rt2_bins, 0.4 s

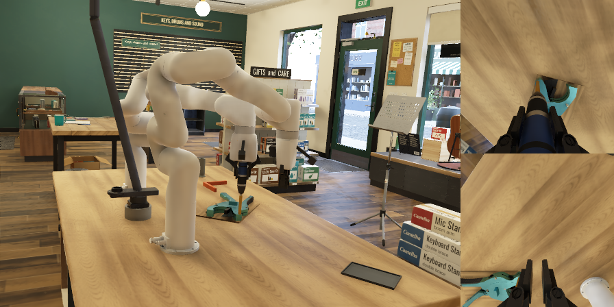R 431 -331 961, 1 0 -100, -70 -71 0, 14. L 355 -158 955, 0 0 -100, -87 50 0, 35. Camera -349 -1552 1293, 42 89 -17, 91 -41 6

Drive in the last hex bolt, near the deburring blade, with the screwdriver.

0 128 128 128 128 128 128 216 128 129 149 128 128 128 197
